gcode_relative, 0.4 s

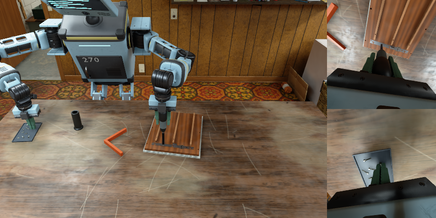R 463 -303 775, 0 1 -100, -12 99 1, 2. L 603 374 917, 2 1 -100, 9 100 1, 36. Base. Camera 1488 387 1587, -83 -1 -56, -1 100 0

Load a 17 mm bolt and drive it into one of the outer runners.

T1 G91 G1 X0.0 Y0.0 Z0.0 A0.0 B0.0 C0.0 S0.0
T2 G91 G1 X-2.8 Y0.6 Z0.9 A0.0 B0.0 C0.0 S0.1
